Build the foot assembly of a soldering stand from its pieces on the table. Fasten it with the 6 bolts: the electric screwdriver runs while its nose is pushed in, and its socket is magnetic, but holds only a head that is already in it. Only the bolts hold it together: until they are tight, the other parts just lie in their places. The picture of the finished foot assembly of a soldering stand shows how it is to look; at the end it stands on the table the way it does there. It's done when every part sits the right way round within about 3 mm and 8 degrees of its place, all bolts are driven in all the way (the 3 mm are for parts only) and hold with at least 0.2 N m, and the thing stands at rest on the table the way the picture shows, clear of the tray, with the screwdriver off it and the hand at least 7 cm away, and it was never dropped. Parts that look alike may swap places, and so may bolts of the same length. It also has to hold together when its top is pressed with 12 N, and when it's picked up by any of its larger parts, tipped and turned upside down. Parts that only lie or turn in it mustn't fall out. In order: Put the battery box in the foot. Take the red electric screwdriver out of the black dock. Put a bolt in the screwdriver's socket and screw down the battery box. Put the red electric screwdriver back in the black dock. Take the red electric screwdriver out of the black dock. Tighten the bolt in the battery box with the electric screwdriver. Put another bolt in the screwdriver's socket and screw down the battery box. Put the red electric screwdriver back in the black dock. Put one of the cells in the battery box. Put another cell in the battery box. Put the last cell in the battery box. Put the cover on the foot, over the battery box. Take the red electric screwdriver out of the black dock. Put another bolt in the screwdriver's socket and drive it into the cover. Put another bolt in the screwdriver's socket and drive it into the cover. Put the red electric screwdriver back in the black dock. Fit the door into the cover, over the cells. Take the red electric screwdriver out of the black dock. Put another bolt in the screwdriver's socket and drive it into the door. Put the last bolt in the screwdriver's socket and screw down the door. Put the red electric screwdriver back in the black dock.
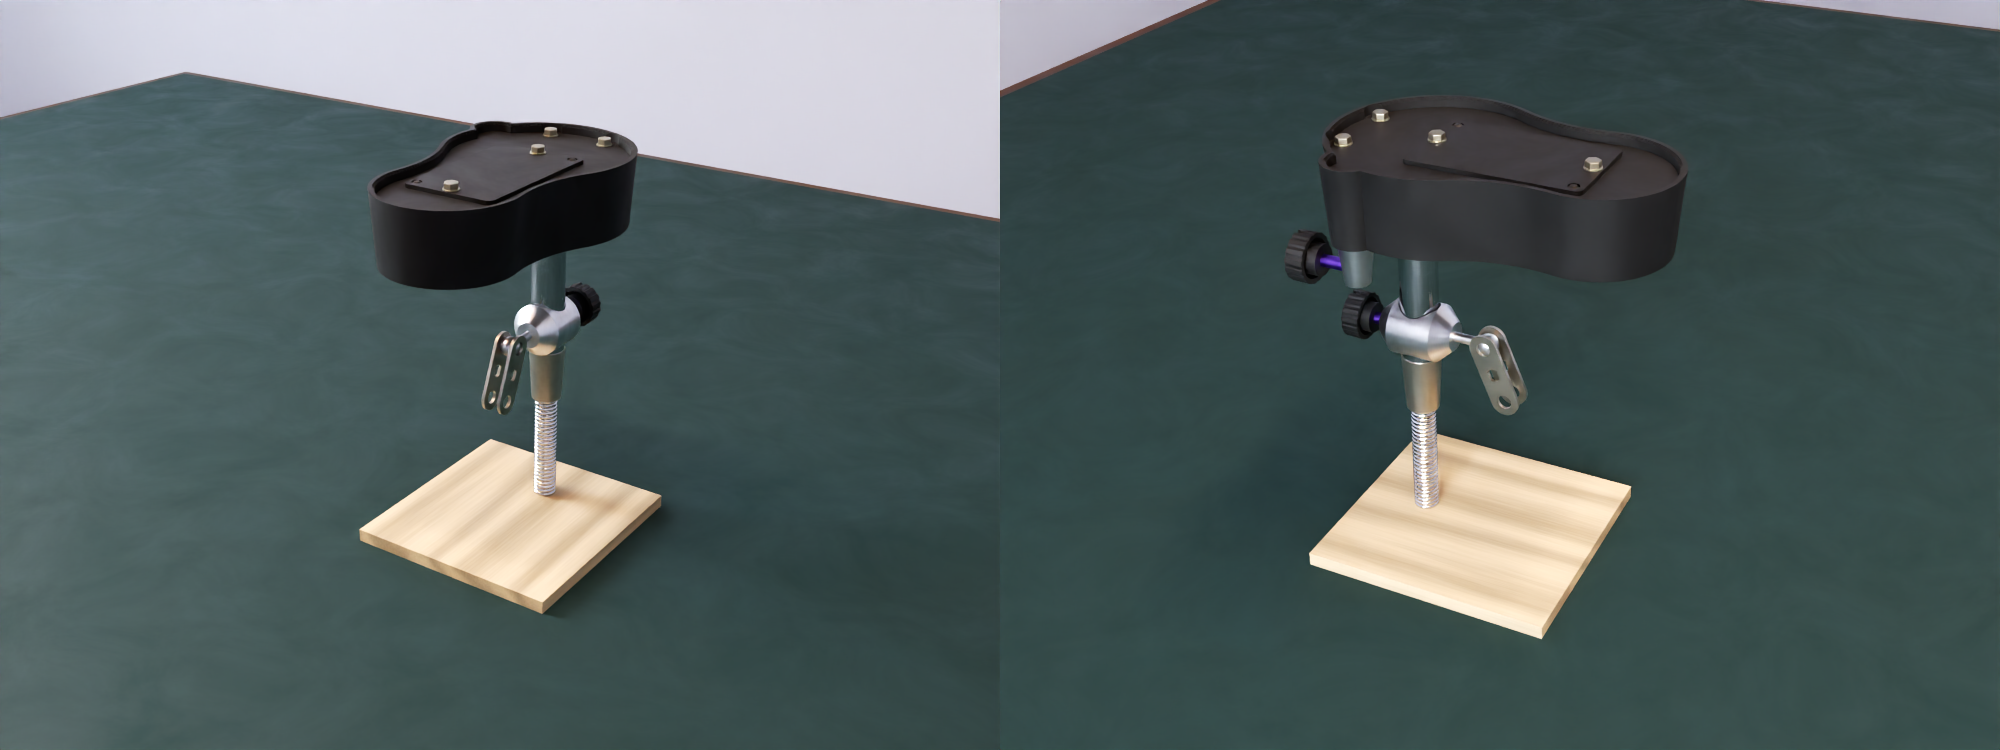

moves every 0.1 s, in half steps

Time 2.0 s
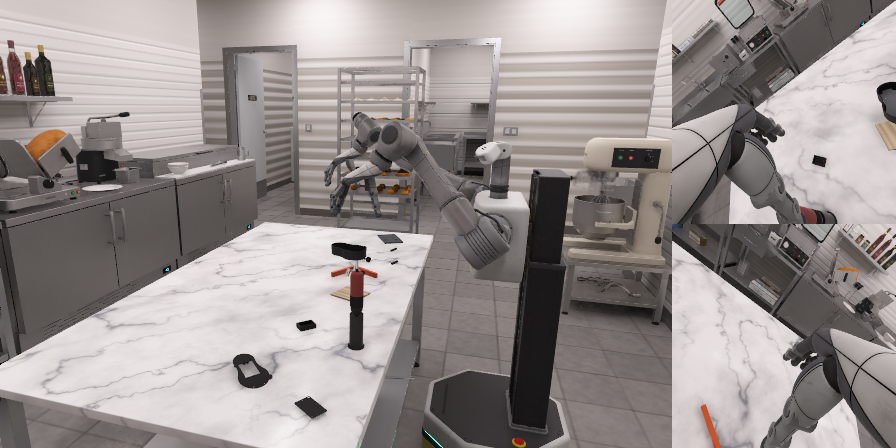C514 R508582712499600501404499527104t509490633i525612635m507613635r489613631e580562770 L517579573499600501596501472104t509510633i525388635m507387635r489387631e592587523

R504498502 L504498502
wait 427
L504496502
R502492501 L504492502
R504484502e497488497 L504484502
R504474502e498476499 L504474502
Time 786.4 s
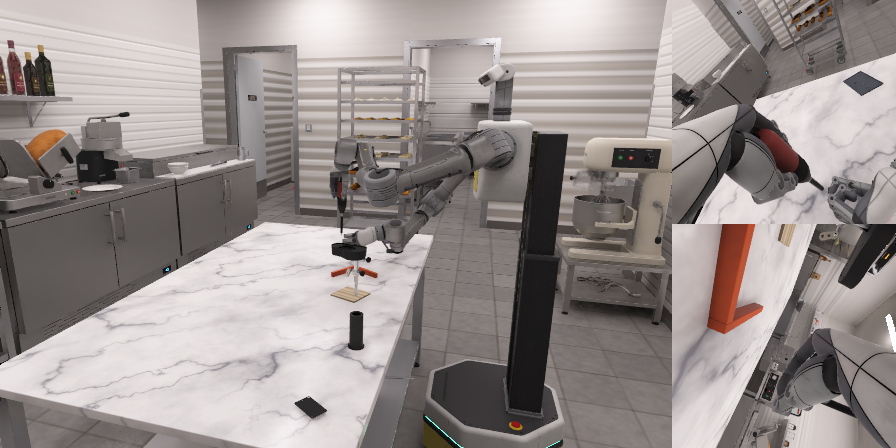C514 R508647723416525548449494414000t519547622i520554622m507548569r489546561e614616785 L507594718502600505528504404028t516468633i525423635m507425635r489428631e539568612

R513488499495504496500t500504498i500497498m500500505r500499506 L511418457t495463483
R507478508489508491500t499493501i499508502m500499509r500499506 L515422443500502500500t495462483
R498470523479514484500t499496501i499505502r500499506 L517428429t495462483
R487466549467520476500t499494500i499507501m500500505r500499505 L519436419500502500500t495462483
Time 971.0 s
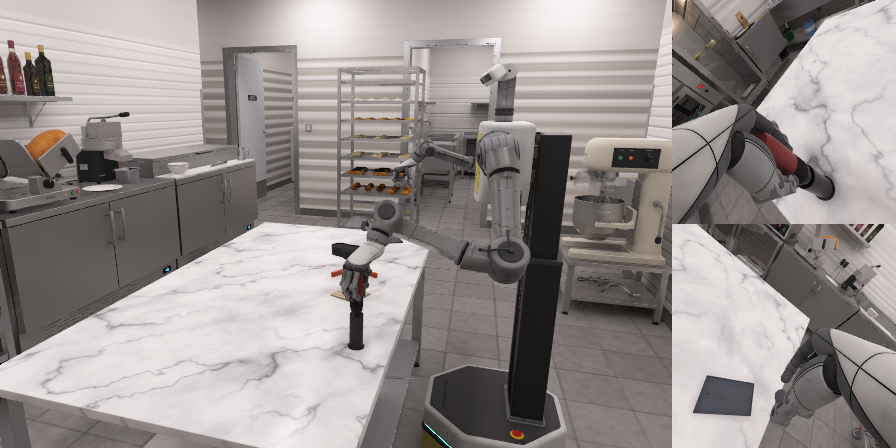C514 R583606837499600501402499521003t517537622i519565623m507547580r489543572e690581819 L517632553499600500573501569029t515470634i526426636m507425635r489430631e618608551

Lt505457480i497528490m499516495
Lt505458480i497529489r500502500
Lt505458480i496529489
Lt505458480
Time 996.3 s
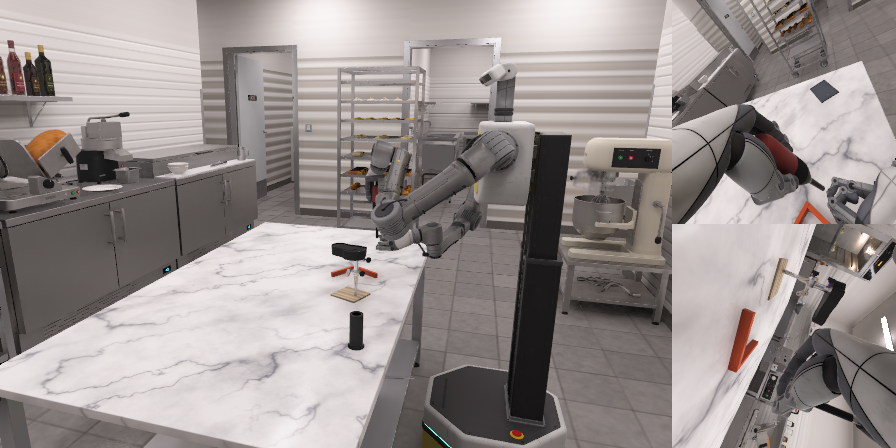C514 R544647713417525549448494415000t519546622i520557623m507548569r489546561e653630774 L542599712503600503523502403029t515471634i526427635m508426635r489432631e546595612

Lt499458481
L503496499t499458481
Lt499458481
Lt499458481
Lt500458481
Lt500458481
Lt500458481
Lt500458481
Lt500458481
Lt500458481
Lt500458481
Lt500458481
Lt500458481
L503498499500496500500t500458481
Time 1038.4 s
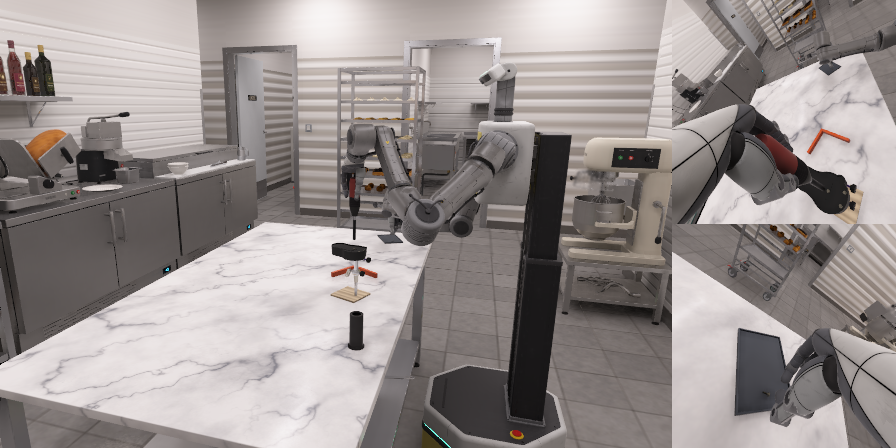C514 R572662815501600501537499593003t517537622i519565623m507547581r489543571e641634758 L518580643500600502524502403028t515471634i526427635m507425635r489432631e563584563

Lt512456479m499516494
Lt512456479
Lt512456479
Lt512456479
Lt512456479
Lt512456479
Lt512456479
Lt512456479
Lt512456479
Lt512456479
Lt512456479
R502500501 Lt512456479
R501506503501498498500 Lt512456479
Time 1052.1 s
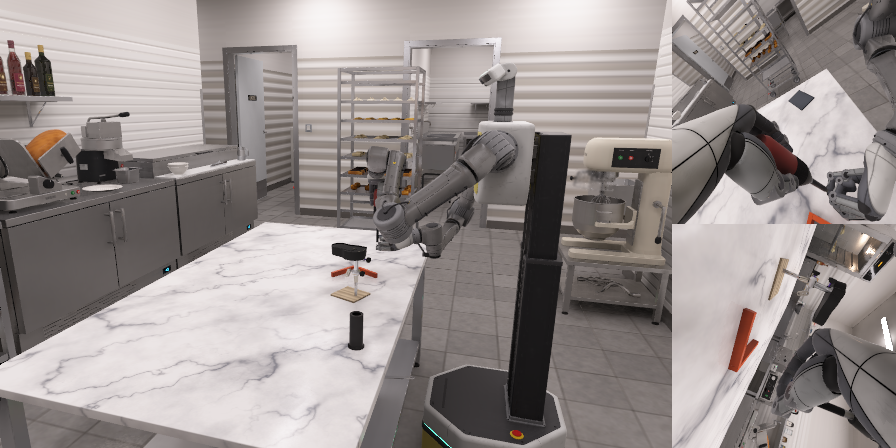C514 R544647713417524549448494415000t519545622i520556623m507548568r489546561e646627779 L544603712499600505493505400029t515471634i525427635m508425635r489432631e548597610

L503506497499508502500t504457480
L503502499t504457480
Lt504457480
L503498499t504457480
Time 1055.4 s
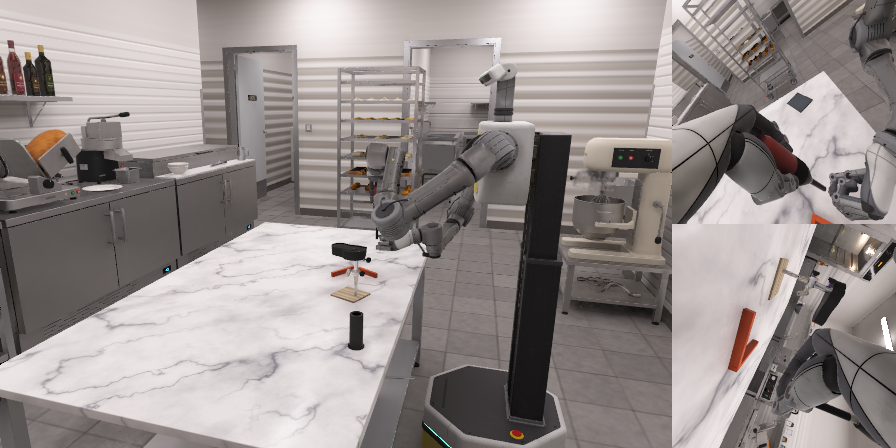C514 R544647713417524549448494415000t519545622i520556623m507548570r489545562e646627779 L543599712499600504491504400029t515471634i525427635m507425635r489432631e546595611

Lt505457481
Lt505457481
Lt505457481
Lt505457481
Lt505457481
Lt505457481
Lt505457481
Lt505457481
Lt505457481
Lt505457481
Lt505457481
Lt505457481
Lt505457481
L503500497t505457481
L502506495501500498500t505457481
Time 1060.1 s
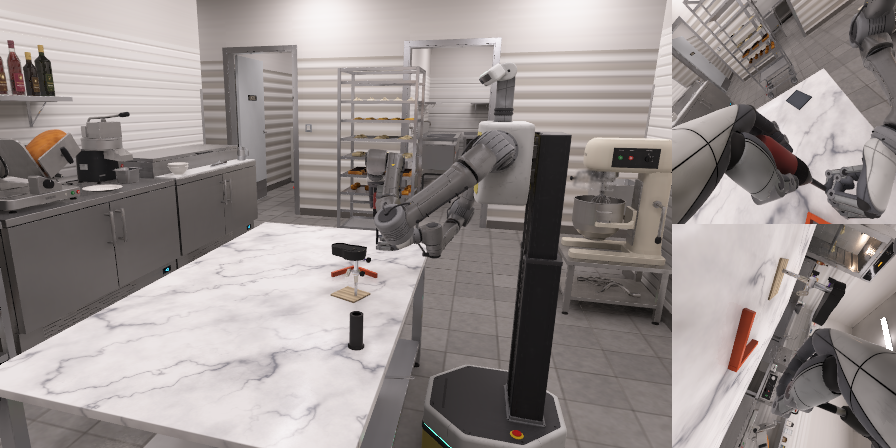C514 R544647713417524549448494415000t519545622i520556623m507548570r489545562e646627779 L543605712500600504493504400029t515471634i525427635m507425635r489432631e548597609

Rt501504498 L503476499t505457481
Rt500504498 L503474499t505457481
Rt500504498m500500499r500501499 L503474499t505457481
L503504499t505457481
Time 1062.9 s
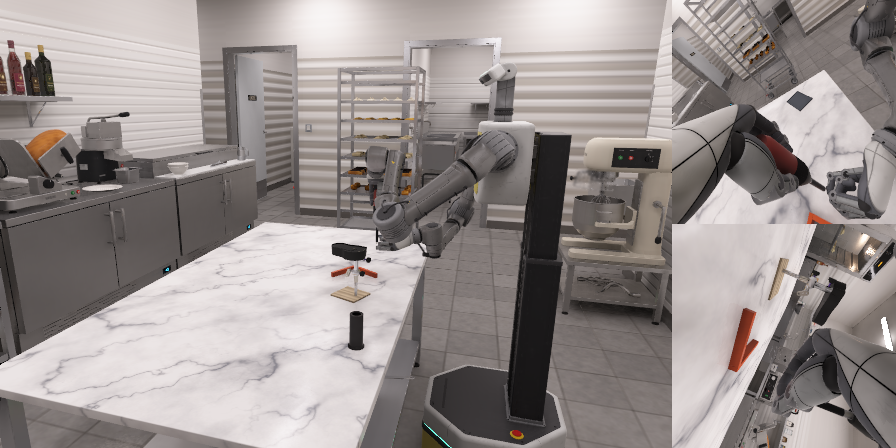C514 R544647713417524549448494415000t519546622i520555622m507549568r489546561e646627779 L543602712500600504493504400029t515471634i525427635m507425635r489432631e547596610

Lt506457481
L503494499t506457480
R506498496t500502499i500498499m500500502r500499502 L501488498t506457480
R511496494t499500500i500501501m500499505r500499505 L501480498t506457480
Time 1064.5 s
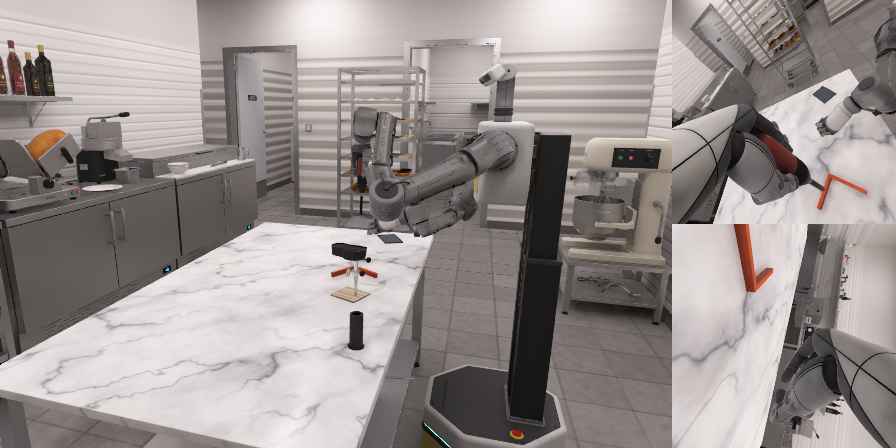C514 R542643755450551569417494445003t517537622i518566624m507547579r489544572e651622790 L524567682499600505510505401028t515471634i525427635m507425634r489432631e540573590

R506490599485528489500 L448478415500490500500t506457480m500517493
R506488599484528491500 L448486415499490502500t506457480
R512490600483526490500 L452498421497490501500t506457480e522500455
R518488602483526490500 L458508428497490501500t506457480
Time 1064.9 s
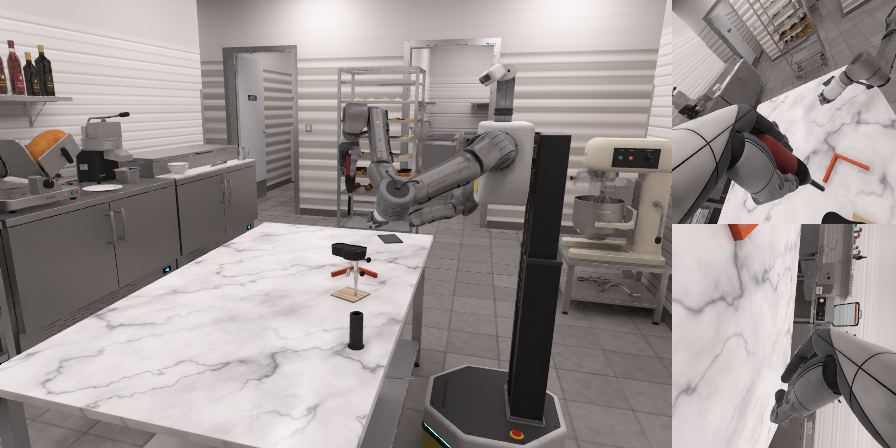C514 R544642776468563571408495462003t517537622i518565624m507547579r489544572e654617797 L513564664498600505517505402029t515471634i525427635m507425634r489432631e545571578

R523488600480528491500e517468536 L465520442500492500500t506457480
R529488596480528491500 L472528455500492500500t506457480
R532484594479526493500 L483540470t506457480
R535480593478526495500 L491546481497496501500t506457480
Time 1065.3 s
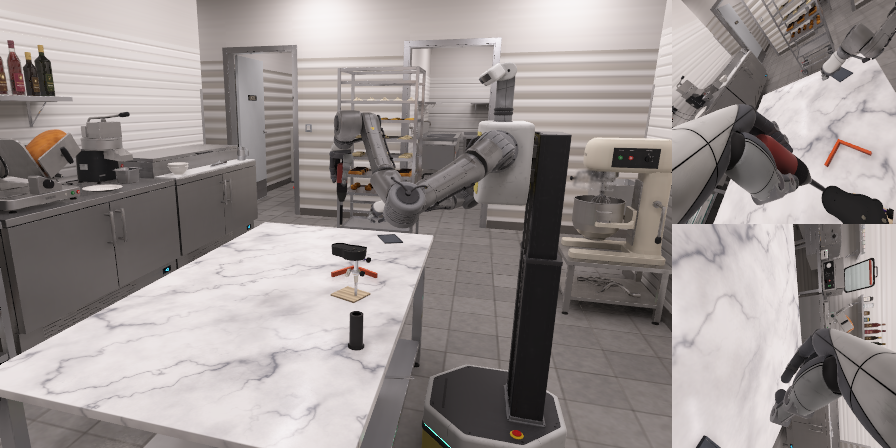C514 R550640796485575564402497481003t517537622i518565624m507547579r489544572e660610804 L507571654498600505523505403028t515471634i525427635m507425634r489432631e551575571

R539476594476526494500 L497546492t506457480
R542472591476526494500 L501540498t506457480
R546464589474526495500e533450539 L504530502t506457480
R549460586470526498500 L502518501t506457480
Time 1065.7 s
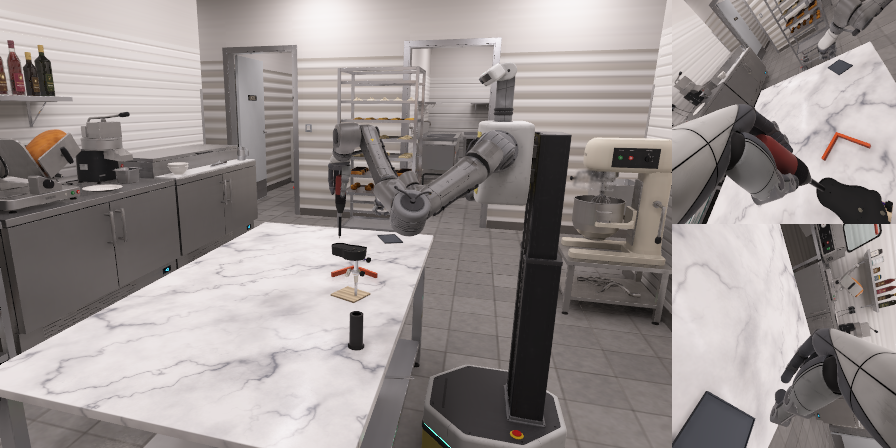C514 R559635815500586551400499500003t517537622i518565624m507547579r489544572e667601812 L506581653498600504523504403028t515471634i525427635m507425634r489432631e555580570

R550454579470524499500 L503506499t506457480
R551448571469522501500 Lt506457480
R555440562469518501500 Lt506457480
R559434553470514504500 Lt506457480
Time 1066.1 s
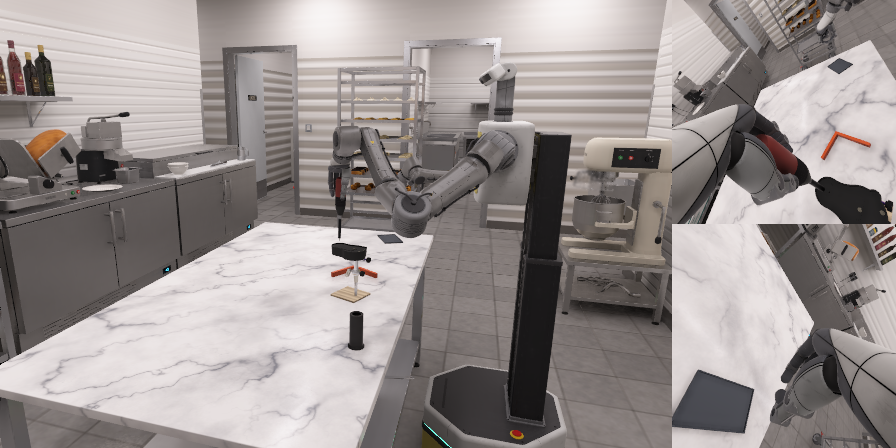C514 R570626830505596529401501516003t517537622i518565624m507547579r489544572e678588818 L506582653498600504523504403028t515471634i525427635m507425634r489432631e555580569

R556428541469510506500 Lt506457480
R551428532471508507500 Lt506457480
R543434522475504506500 Lt506457480
R535446514480502506500 Lt506457480
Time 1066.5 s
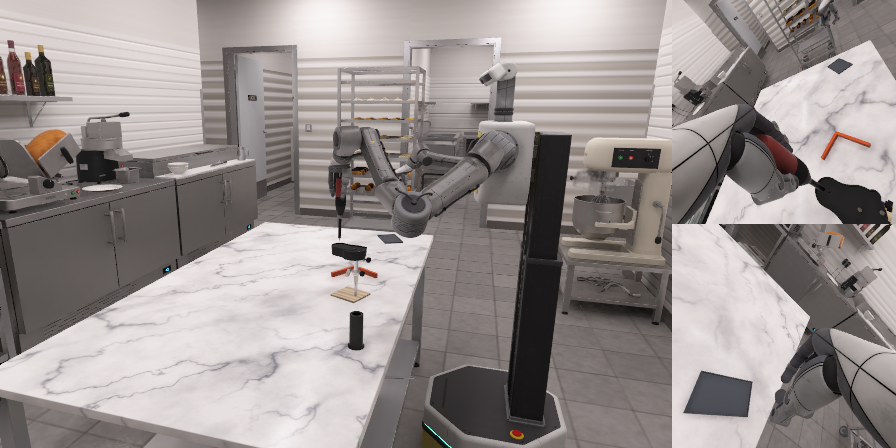C514 R580612836501600508402500521003t517537622i518565624m507547579r489544572e690576821 L506582653498600504523504403028t515471634i525427635m507425634r489432631e555580569

R525462507487500505500 Lt506457480
R516476503492500503500 Lt506457480
R509488500 Lt506457480
R503494499 Lt506457480
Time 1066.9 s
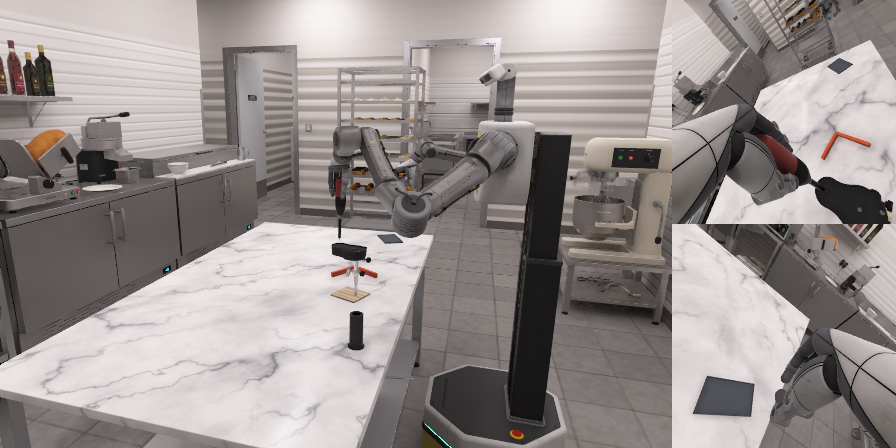C514 R583606837498600501402498521003t517537622i518565624m507547579r489544572e694574821 L506582653498600504523504403028t515471634i525427635m507425634r489432631e555580570

Lt506457480
Lt506457480
Lt506457480
Lt506457480
Lt506457480
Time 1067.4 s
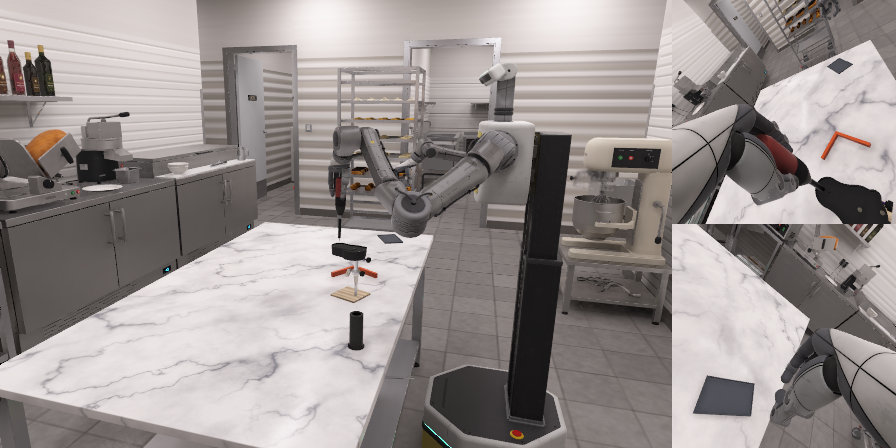C514 R583606837499600501402499521003t517537622i518565624m507547579r489544572e693574821 L506582653498600504523504403028t515471634i525427635m507425634r489432631e555580570

Lt506457480
Lt506457480
Lt506457480m499517494
Lt506457480
Lt506457480
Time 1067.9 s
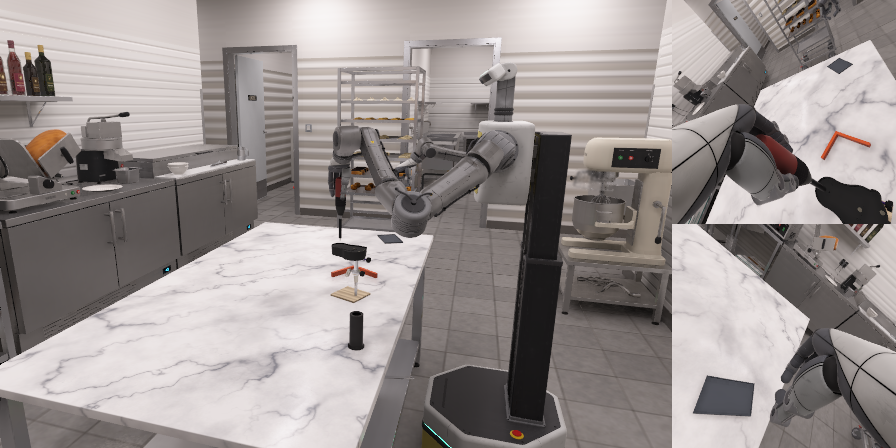C514 R583606837499600501402499521003t517537622i518565624m507547579r489544572e693574821 L506582653498600504523504403029t515471634i525427635m507425635r489432631e555580570

Lt506457480m499517493
Lt506457480
Lt506457480
Lt506457480
Lt506457480
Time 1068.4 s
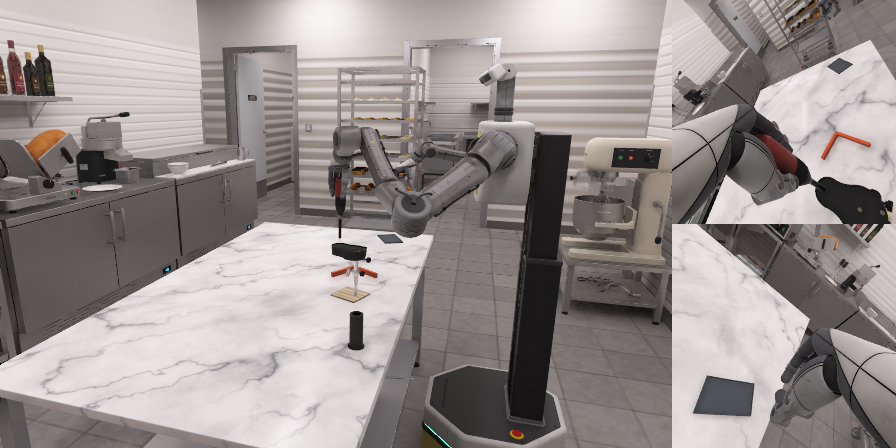C514 R583606837499600501402499521003t517537622i518565624m507547579r489544572e693574821 L506582653498600504523504403028t515471634i525427635m507425635r489432631e555580570

L503498497t506457480
L504504495t506457480
L505510494t506457480
L505510494503500499500t506457480
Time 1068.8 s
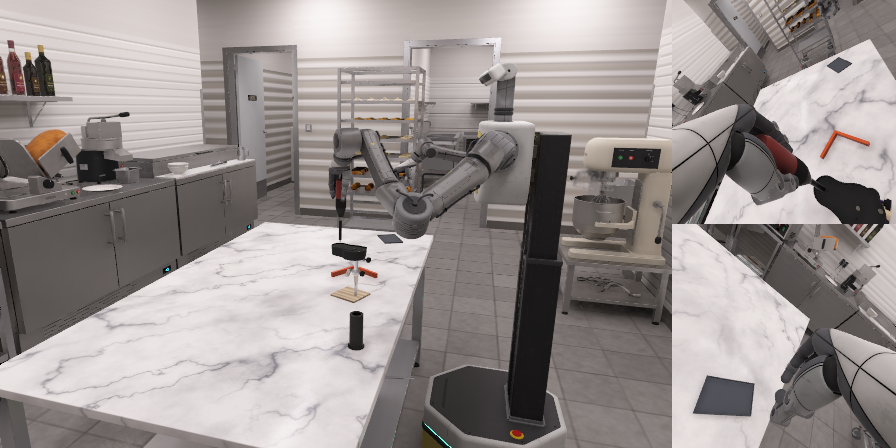C514 R583606837499600501402499521003t517537622i518565624m507547579r489544572e693574821 L506584653498600504523504403028t515471634i525427635m507425635r489432631e556581569

L505508494t506457480
L504506495t506457480
Lt506457480
Lt506457480
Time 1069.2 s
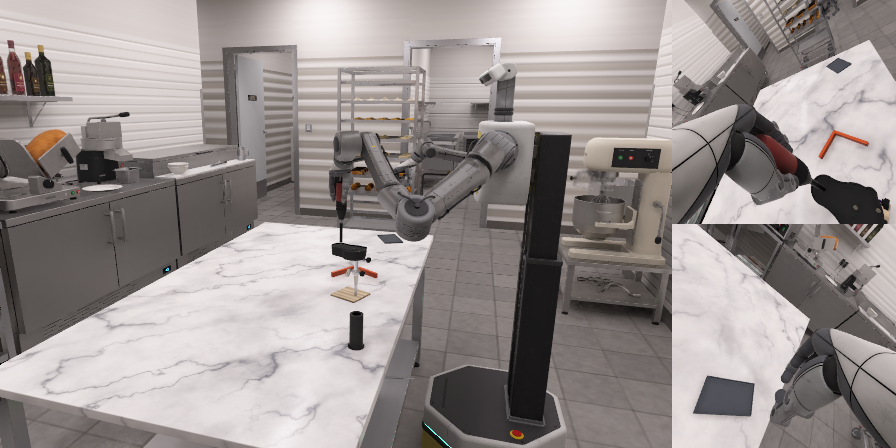C514 R583606837499600501402499521003t517537622i518565624m507547579r489544572e693574821 L507585652499600505523505403028t515471634i525427635m507425635r489432631e557583568

L503496499t506457480
Lt506457480
Lt506457480
Lt506457480
Lt506457480
Lt506457480
Lt506457480
L503498497t506457480
Lt506457480
L501498498t506457480
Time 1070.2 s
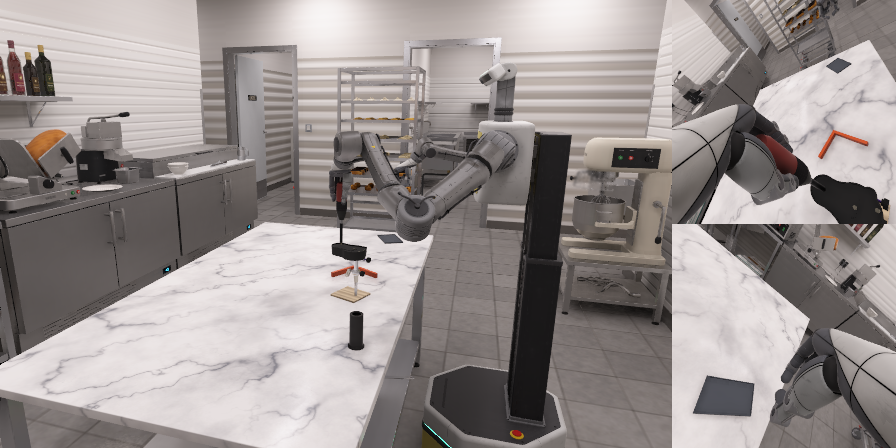C514 R583606837499600501402499521003t517537622i518565624m507547579r489544572e693574821 L507586652499600505523505403028t515471634i525427635m507425635r489432631e558583568

L501498498t506457480
L501500498t506457480
L503500499t506457480
L503500499t506457480
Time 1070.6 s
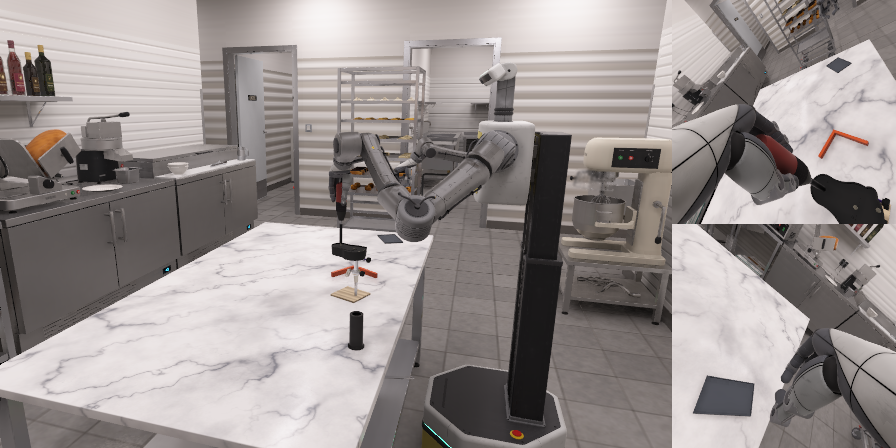C514 R583606837499600501402499521003t517537622i518565624m507547579r489544572e693574821 L507586652499600505523505403028t515471634i525427635m507425635r489432631e558583568

L503500499t506457480
L501500498t506457480
Lt506457480
Lt506457480
Lt506457480
Lt506457480
Lt506457480
Lt506457480
Lt506457480
Lt506457480
L502496496t506457480
L502492496t506457480
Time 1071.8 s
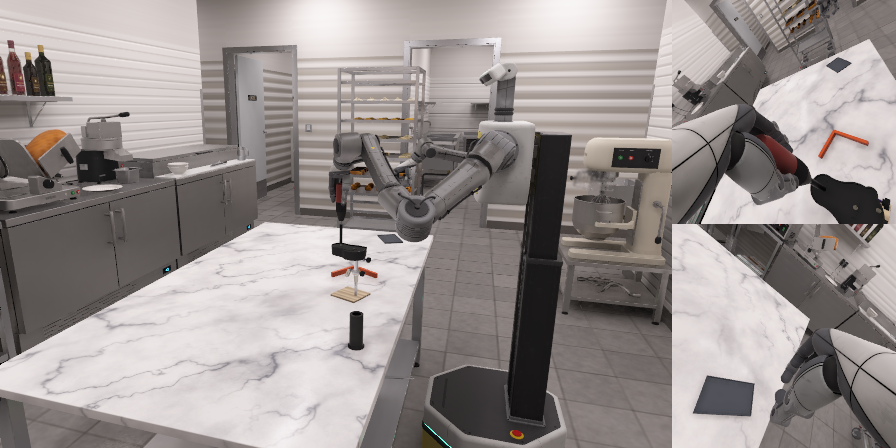C514 R583606837499600501402499521003t517537622i518565624m507547579r489544572e693574821 L506587652499600505523505403028t515471634i525427635m507425635r489432631e558583568

L502490496t506457480
L503488499t506457480
L503490499t506457480
Lt506457480
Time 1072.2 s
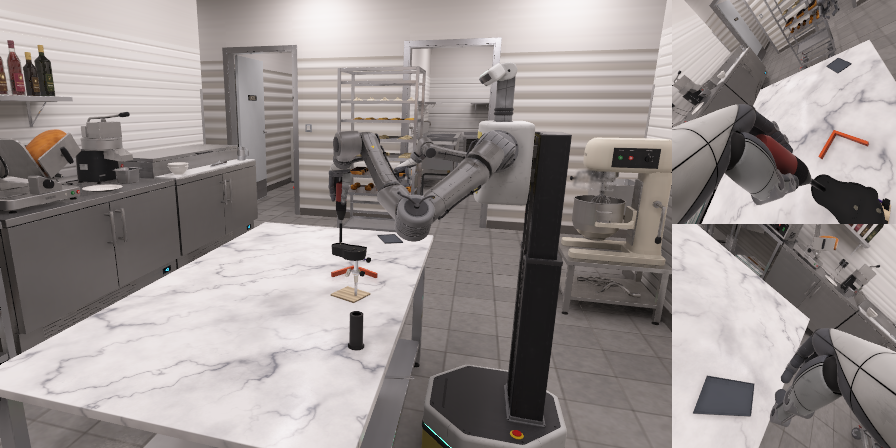C514 R583606837499600501402499521003t517537622i518565624m507547579r489544572e693574821 L506586652499600505523505403028t515471634i525427635m507425635r489432631e557583568

Lt506457480
Lt506457480
Lt506457480
Lt506457480
Lt506457480
Lt506457480
Lt506457480
L503496497t506457480
L503498497t506457480
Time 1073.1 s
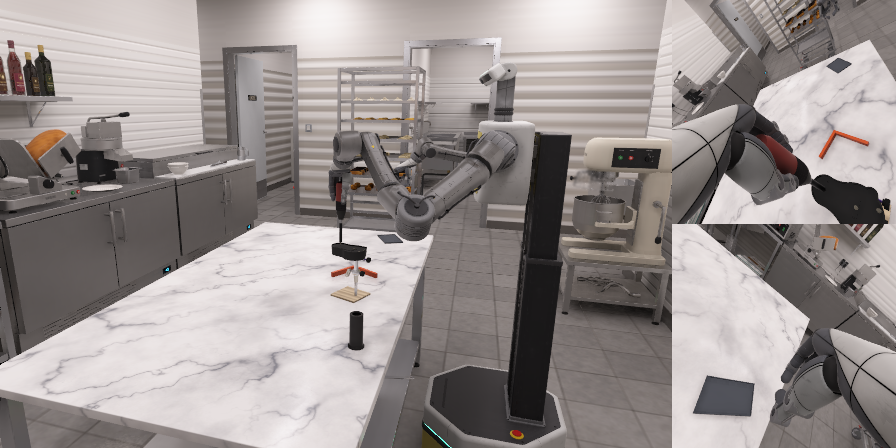C514 R583606837499600501402499521003t517537622i518565624m507547579r489544572e693574821 L506585652499600505523505403028t515471634i525427635m507425635r489432631e557583568

L503500497t506457480i497527489
L503500499t506457480
Lt506457480
L503498499t506457480
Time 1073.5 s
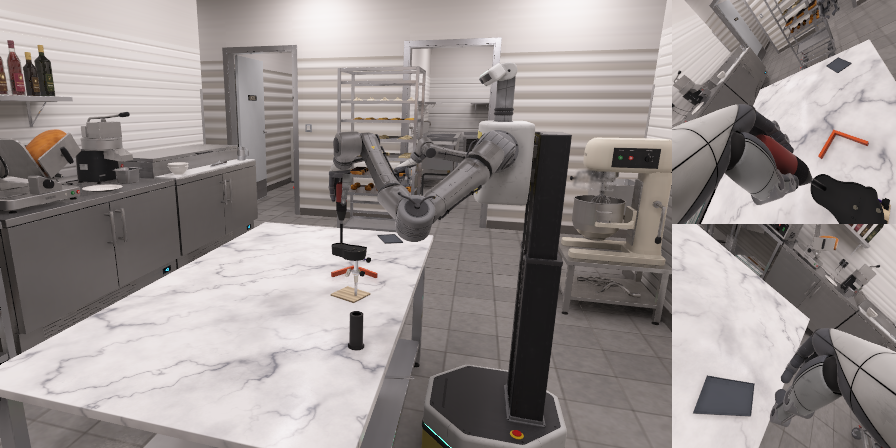C514 R583606837499600501402499521003t517537622i518565624m507547579r489544572e693574821 L507586652499600505523505403028t515471634i527428635m507425635r489432631e558583568

L503500499t506457480
Lt506457480
L502500496t506457480
L501500498t506457480
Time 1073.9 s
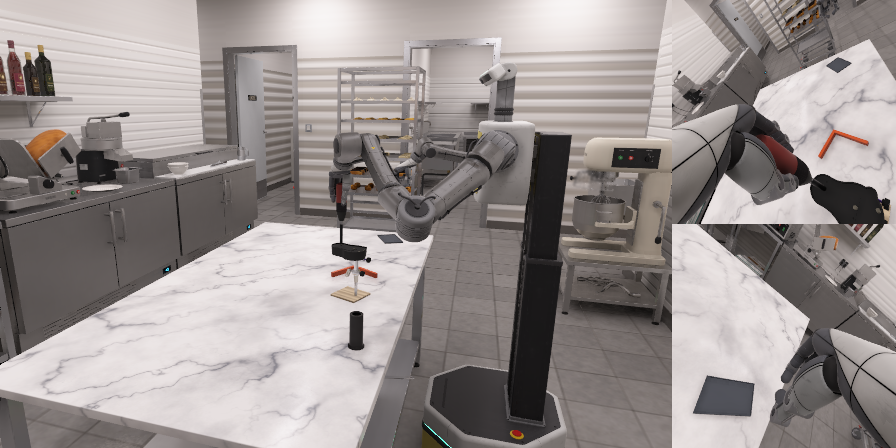C514 R583606837499600501402499521003t517537622i518565624m507547579r489544572e693574821 L507587652499600505523505403028t515471634i527428635m507425635r489432631e558583568

Lt506457480
L503500499t506457480
Lt506457480
Lt506457480
Lt506457480
Lt506457480
L502498496t506457480
L503494497t507457480
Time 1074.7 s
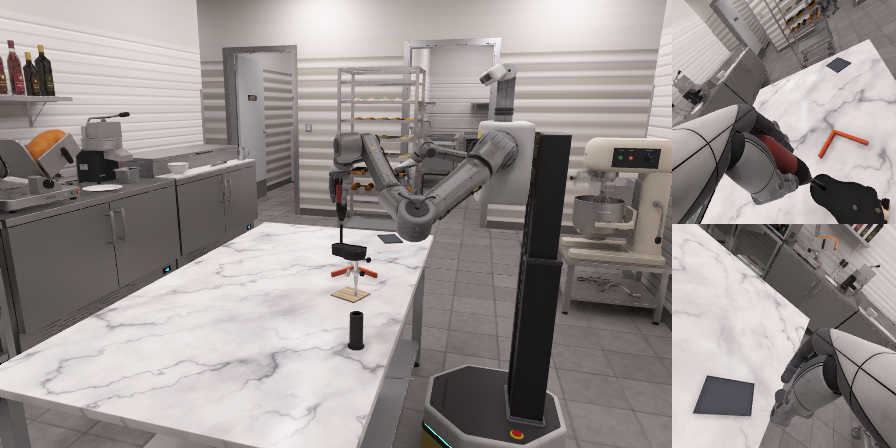C514 R583606837499600501402499521003t517537622i518565624m507547579r489544572e693574821 L507587652499600505523505403028t515471634i527428635m507425635r489432631e558583568

L503492499t507457480
L501488498t507457480i495527489
L501488498t507457480
Lt507457480
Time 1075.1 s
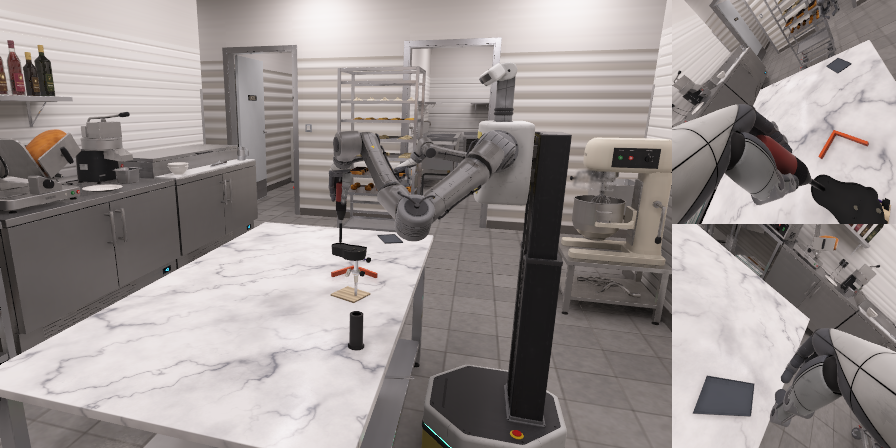C514 R583606837499600501402499521003t517537622i518565624m507547579r489544572e693574821 L507586652499600505523505403029t515471634i524427635m506426635r489432631e557583568

L503494497t507456480
Lt507456480i498527490
Lt507456480
Lt506457480
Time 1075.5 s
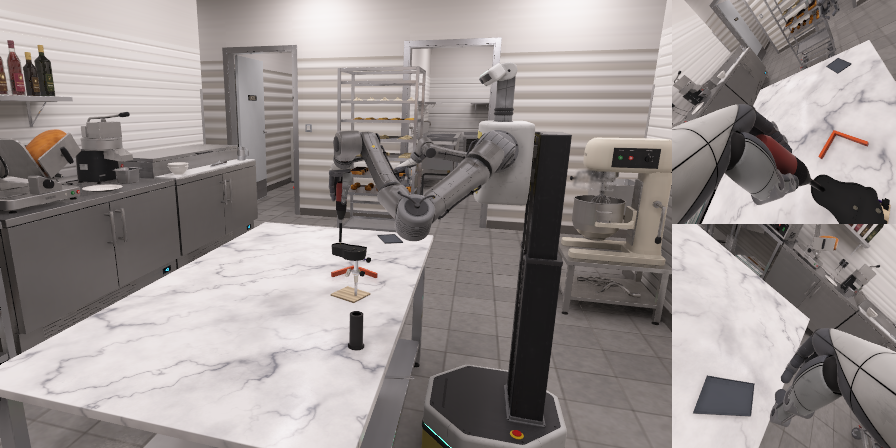C514 R583606837499600501402499521003t517537622i518565624m507547579r489544572e693574821 L507585652499600505523505403029t515471634i524427635m506425635r489432631e557583568

Lt506457480
Lt506457480
Lt506457480
Lt506457480
Lt506457480
L505498498t506457480
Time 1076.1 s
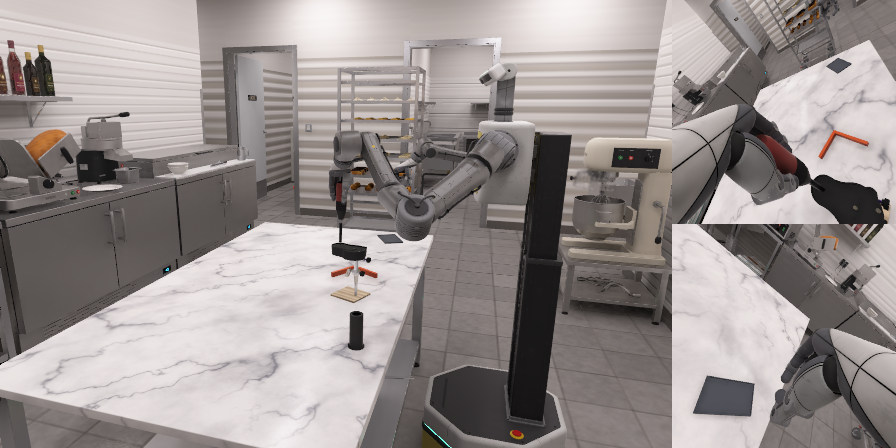C514 R583606837499600501402499521003t517537622i518565624m507547579r489544572e693574821 L507585652499600505523505403029t515471634i524427635m506426635r489432631e557583568

Lt506457480e499506506
Lt506457480
L503498499t506457480
L502500501t506457480
